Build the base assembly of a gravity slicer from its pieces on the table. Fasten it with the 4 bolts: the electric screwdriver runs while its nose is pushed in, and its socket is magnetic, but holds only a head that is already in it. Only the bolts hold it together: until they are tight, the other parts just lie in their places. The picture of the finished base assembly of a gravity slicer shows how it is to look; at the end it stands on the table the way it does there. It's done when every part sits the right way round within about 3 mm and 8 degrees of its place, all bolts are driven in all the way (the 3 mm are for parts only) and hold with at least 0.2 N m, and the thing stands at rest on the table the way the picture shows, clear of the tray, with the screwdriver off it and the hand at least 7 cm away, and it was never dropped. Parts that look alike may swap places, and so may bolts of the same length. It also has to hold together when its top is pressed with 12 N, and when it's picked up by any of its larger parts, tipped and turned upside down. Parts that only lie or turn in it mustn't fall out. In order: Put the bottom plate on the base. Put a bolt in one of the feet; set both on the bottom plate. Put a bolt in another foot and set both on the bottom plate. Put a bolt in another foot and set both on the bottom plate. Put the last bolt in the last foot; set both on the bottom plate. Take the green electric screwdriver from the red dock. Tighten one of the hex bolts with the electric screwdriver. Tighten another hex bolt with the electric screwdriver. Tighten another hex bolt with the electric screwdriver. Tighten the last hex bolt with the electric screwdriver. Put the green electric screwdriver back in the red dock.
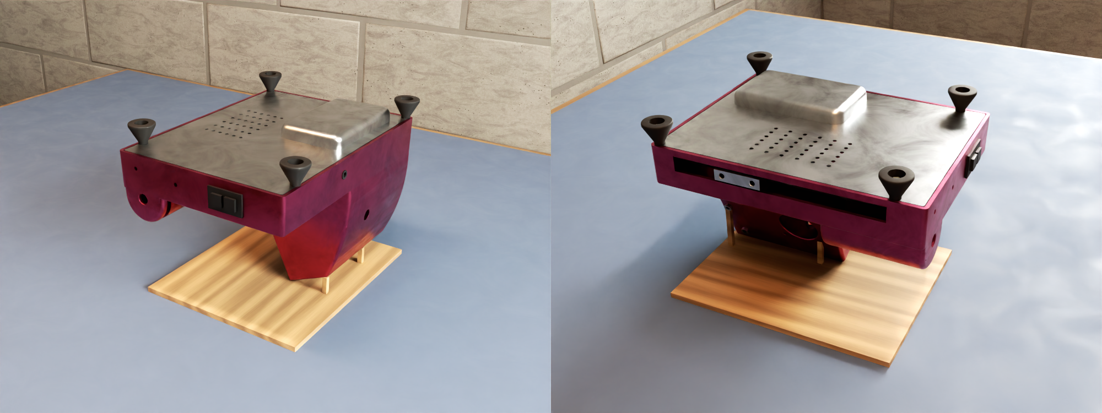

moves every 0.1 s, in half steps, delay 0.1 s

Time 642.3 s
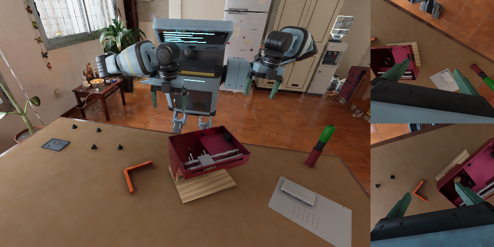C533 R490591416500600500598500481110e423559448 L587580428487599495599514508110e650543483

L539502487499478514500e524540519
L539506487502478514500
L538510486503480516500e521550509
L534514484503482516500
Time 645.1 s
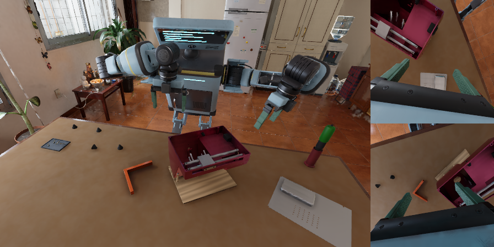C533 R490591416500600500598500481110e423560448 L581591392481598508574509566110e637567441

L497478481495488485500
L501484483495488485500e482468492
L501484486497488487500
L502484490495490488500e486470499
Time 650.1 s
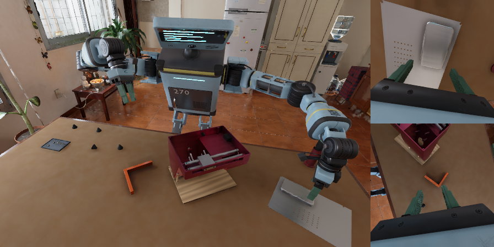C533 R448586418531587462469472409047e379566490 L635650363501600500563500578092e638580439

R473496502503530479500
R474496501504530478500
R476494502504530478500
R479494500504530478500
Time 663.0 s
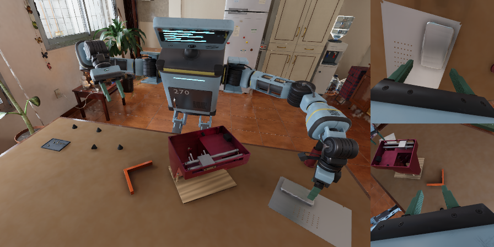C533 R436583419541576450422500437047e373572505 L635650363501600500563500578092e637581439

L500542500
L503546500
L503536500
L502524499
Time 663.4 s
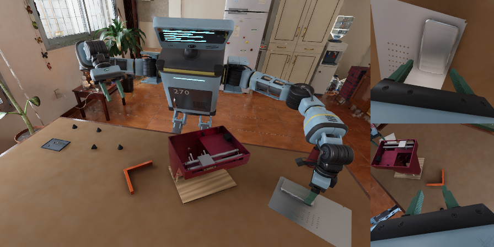C533 R436583419541576450422500437047e373572505 L635659363501600500563500578092e636585438

L499518498
L498514501
hold
L500502500
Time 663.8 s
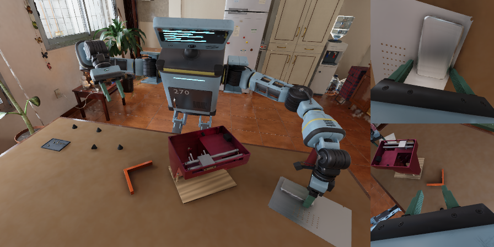C533 R436583419541576450422500437047e373572505 L635662363501600500563500578092e636586438

L500500500500500500460
L500500500500500500460
L500500500500500500460
L500500500500500500490
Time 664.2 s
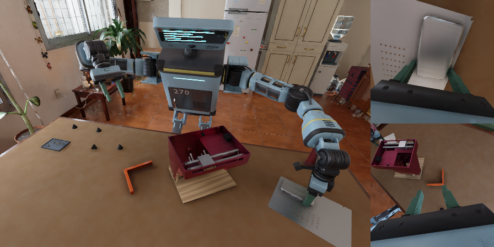C533 R436583419541576450422500437047e373572505 L635663363501600500563500578077e636586438

L500500500500500500490
L500500500500500500490
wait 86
L500496500
L499482498
L496460498
L490430501
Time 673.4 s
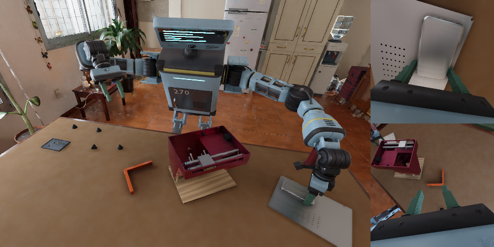C533 R436583419541577450422500437047e373572505 L635659363501600500563499578077e636584438

L484404503
L476396505
L467398507
L461402513500498500500
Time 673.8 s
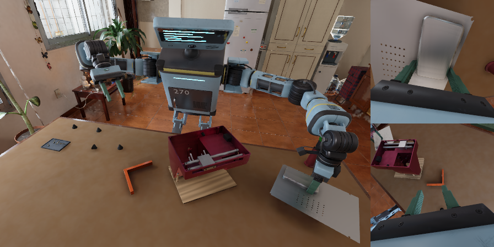C533 R436583419541576450422500437047e373572505 L630638365501600500563500578077e639577441

L452404515498496501500
L443410520500490500500
L436416521500486500500
L429424522501480502500e494468500
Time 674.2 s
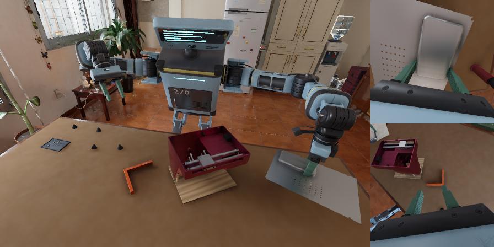C533 R436583419541576450422500437047e373572505 L618619369502600499557500582077e640571443

L423430524500476503500
L419436525498476501500
L414442526500476500500
L412444526500474500500e476470484
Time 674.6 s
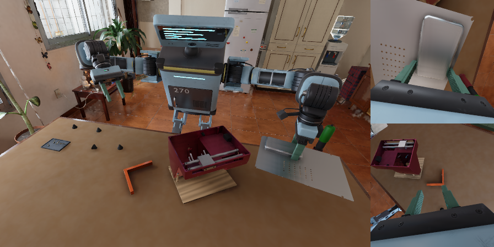C533 R436584419541577450422500437047e373571505 L601606374501600500541500591077e637565441

L407452527501474502500
L407458530501474502500
L406458528498476501500
L404470530500474500500e465470480
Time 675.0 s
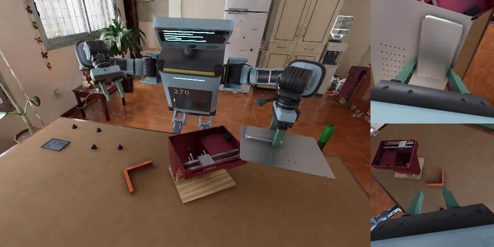C533 R436583419541576450422500437047e373572505 L581596381501600500522500597077e631559437

L403478531500474500500
L403482531500474500500
L401486530498474501500
L400492528498472501500e446474478
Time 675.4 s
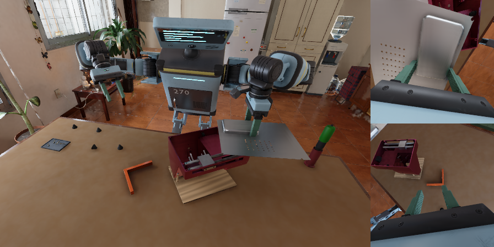C533 R436583419541577450422500437047e373572505 L560593388501600500502500600077e621554431

Re500494503 L400500528500470500500
L401508530500468500500
L403516531498468501500
L410534530500468500500
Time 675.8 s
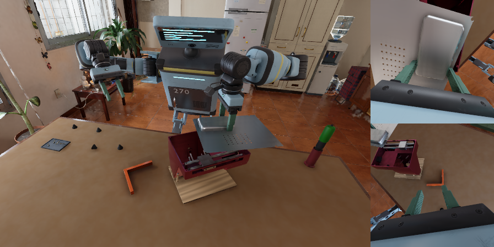C533 R436584419541577450422500437047e373571505 L539595394501600501479499598077e608549426

L417538526500472500500
L433546521500482500500
L452550515
L470552508498498501500
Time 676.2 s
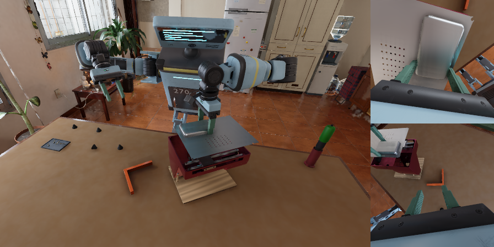C533 R436584419541576450422500437047e373571505 L524605399501600501465499594077e597551422

L481548503
L493536501
L498524501
L500510500
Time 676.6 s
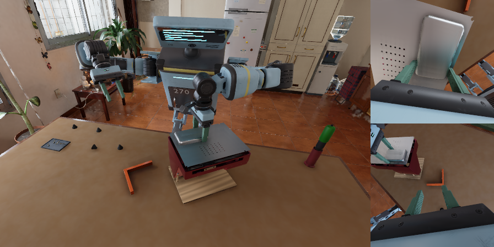C533 R436583419541576450422500437047e373571505 L522613400500600501465499594077e596555420

hold
hold
L500498500499500498500
hold
hold
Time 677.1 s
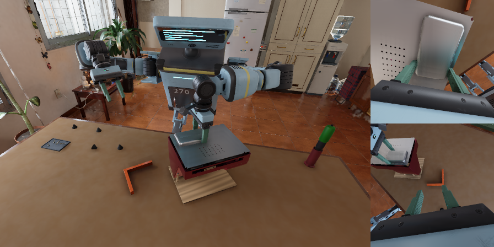C533 R436583419541576450422500437047e373571505 L522614400501600501465500594077e595555420

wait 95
L500500500
L500506500
L500510500
L500510500
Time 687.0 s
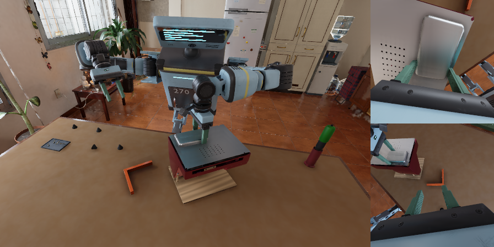C533 R436583419541576450422500437047e373571505 L522615400501600501465500594077e595556420

L500506500
L500504500
L500504500
L500504500
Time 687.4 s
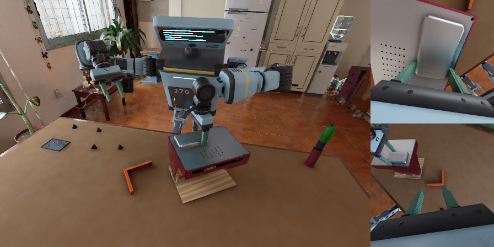C533 R436583419541576450422500437047e373571505 L522617399501600500464500593077e595557420

L501504502
hold
hold
L500502500
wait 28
L498502501500498500500
hold
L498502501
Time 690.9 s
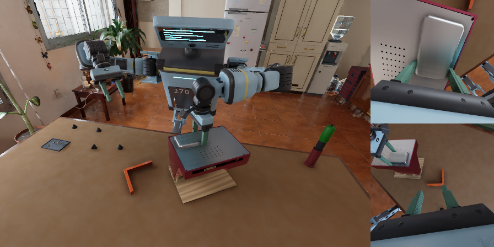C533 R436583419541576450422500437047e373571505 L522617400501600500464500593077e595557420

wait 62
L500504500500498500515
R490502506501502502500
R475506517505502503500
R451514529514504507500 L499492498
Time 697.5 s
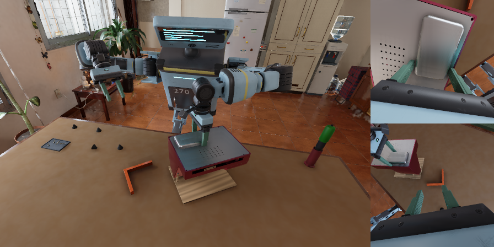C533 R434584420540577450422500438047e373571507 L522617400501600500464500593092e595557420

R427522541519506510500 L500476500
R411526550519506510500 L498450501
R405528553519506510500 L498432501
R405532553516506510500 L497430500498494504500
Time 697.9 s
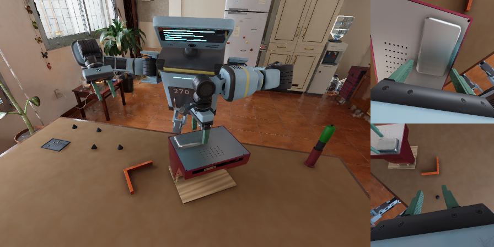C533 R419589429533585459419503441047e371574517 L521610400501600500463500593092e595553421

R407534551516506510500 L493440498499486508503
R409536554515506508500 L490452498499478514500
R411536556513506510500 L492462499499472517492e522484513
R412536557513506510500 L492470499499468520500
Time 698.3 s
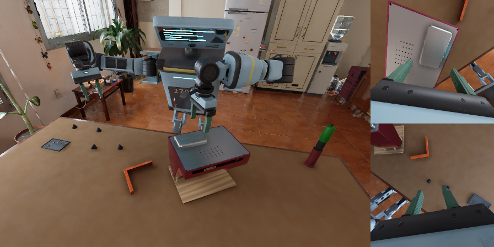C533 R399596441526591468416505445047e371577530 L520598400493600499452497588095e598549423

R415536555513504510500 L490472498500468521492
R415540552512504508500 L489474496503470521500
R414544550512506508500 L486476496504470520496
R413546549513506510500 L486476496504468520500
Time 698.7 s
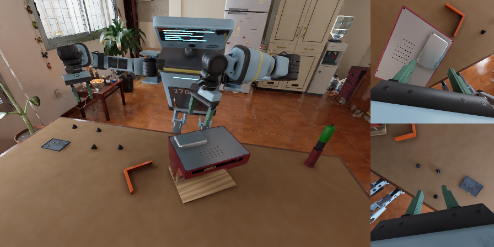C533 R380604453519595476414505449047e373578540 L518592399478598497434488574077e603548425

R416548549513506510500e505510527 L487476498505470522495
R417552548513506510500 L489476499505470522500e523498509
R417556548512506508500e505506522 L487478498505470522496
R423564545512506511500 L486478496507472523500e521496509
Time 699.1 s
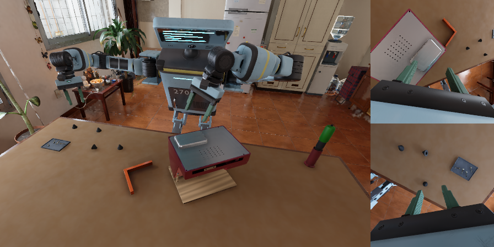C533 R362615464513598485412504453047e374579546 L515586399464593494422474557068e607548427

R429572543513506510500e503508513 L487484498511472522495
R439568537512506511500 L487476498511472522500
R448572534512506511500 L487486498511472522495
R458566528511504509500 L485478497512474524500
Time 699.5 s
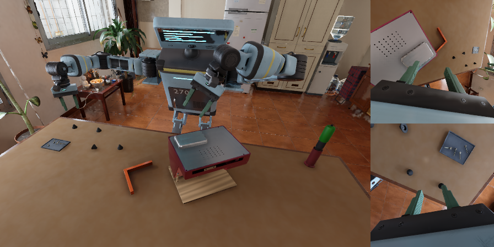C533 R348630473505600494410502457047e375580548 L512582398451587492418457537059e611549428

R466566522509504508500 L485484497514474522496
R476566512505504506500 L486486496514474522500e517502507
R484564506504502505500 L485486497515476524495
R491552505 L485484497515476524500
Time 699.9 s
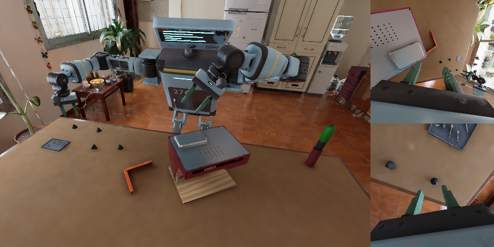C533 R341645477501600499408500460047e374579546 L509579398439578489421440515050e614550429

R494536502 L486486496517476525497
R497518503 L487486498518478524500
R500508500 L487488498518478524500
L486488496518480524500
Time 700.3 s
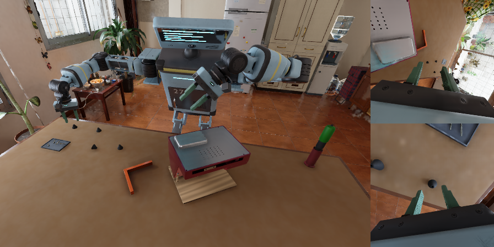C533 R340651478500600500409500460047e374579545 L506575397428568487432427494046e617553430

R500500500 L487490498521480524500
L489490499522482526500
L490492498521482524500
L490494498521482524500
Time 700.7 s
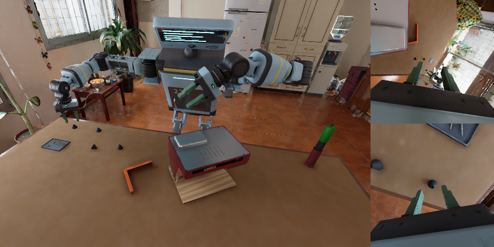C533 R340651478500600500409500460047e374579545 L503573397418556486449418473046e620555430

L490494498522484526500
L493496498524486524500
L493496498524486524500
L493498498525488526500e511510504
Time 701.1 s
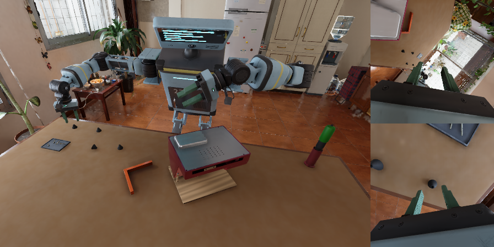C533 R340651478500600500409500460047e374579545 L501572396411543484468417453046e622559431

Re500506503 L494500500525488526500
L496502498520490520500
L497506500510494512500
L497504500505498506500
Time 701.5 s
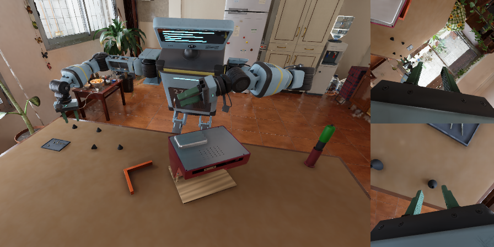C533 R340651478500600500409500460047e374580545 L500572396406531483486423438046e624560431

hold
hold
hold
hold
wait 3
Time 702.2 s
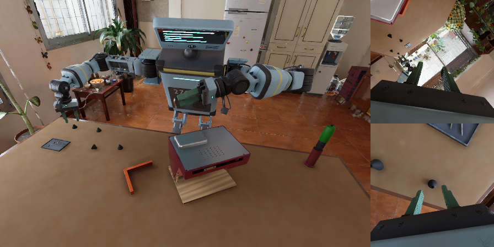C533 R340651478500600500409500460047e374580545 L500573396406530483487423437046e624561431

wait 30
R500504500500500500496
R500518500
R498532501500500500496
R498542501
R498542501
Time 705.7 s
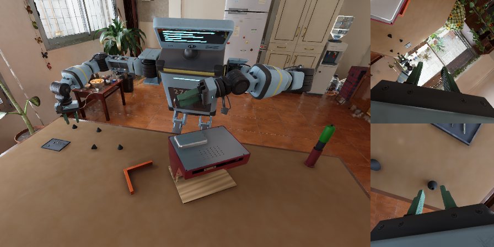C533 R340656478500600500409500460041e374581544 L500573396406530483487423437046e624561431

R500532500
R500520500
hold
hold
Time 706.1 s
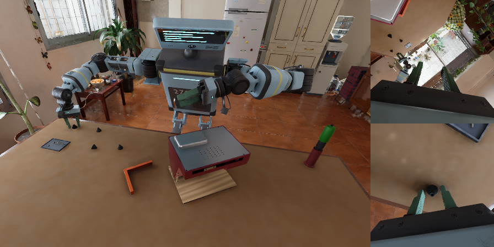C533 R340662478500600500409500460041e373581542 L500573396406530483487423437046e624561431

R500500500500500500460
hold
hold
hold
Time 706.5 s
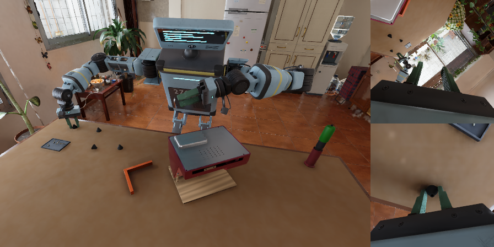C533 R340662478500600500409500460028e373581542 L500573396406530483487423437046e624561431

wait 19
R500498500
R502486499
R507470496
R515444493497500497500
R524420488496500493500
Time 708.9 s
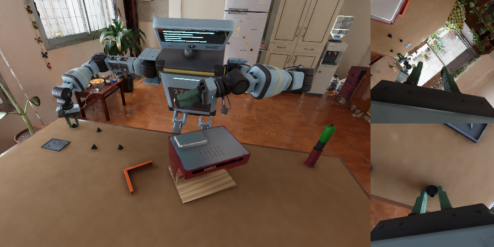C533 R341658478500600500409500460028e374580544 L500573396406530483487423437046e624561431

R538412480492500488500
R552414474490502482500e503502513
R560420469489502481500
R567422464487500479500
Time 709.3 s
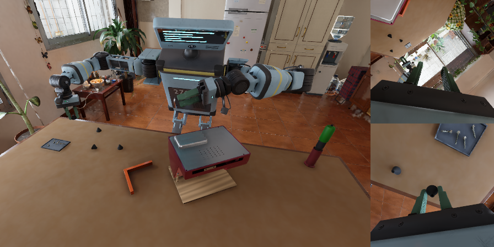C533 R350639473510599493408506460028e375580548 L500573396406530483487423437046e624561431

R571428463487500479500
R575434462489502481500
R578438459489502481500
R580438455489500481500
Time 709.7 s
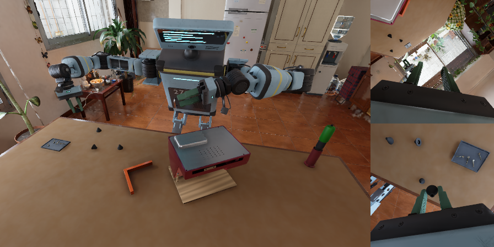C533 R365624465523596484410515460028e374579547 L500573396406530483487423437046e624561431

R581442454490500482500
R581446454490500482500
R584448454490500482500
R586450455490502482500
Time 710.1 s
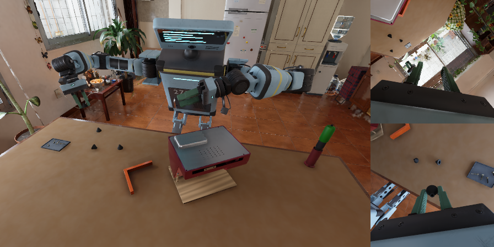C533 R383612454535591477412523459028e373579541 L500573396406530483487423437046e624561431

R587452454491502484500
R588454456490500485500
R588456456490500485500
R588458456490500482500
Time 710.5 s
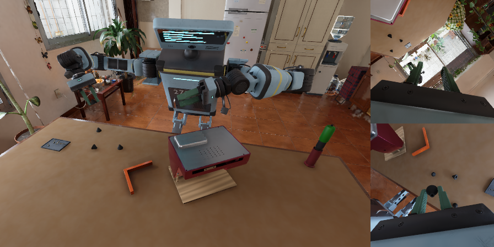C533 R401601444545584470415530457028e372579533 L500573396406530483487423437046e624561431

R591460456490500482500
R591462456490502485500e498490454
R591462453490502485500
R590464451490500482500e501488446
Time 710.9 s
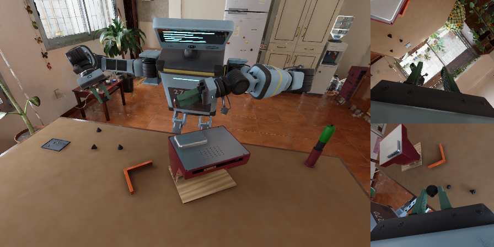C533 R421592435554576464418537456028e371577522 L500572396406530483487423437046e624560431

R590472451490500482500 L500504500500500500500e500508500
R590472451490502485500e507490441 L500498500
R590472451491502484500 Le500506500
R589462450487500482500e513480439
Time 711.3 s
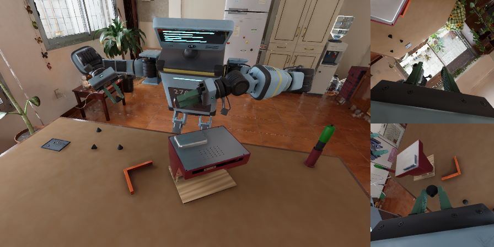C533 R440586424562566458423543453028e372576508 L500572396406529483487423437046e624560431

R589476450490500482500 Le502510499
R590470449487502482500e519482436
R590482451489502481500
R590472451486502481500
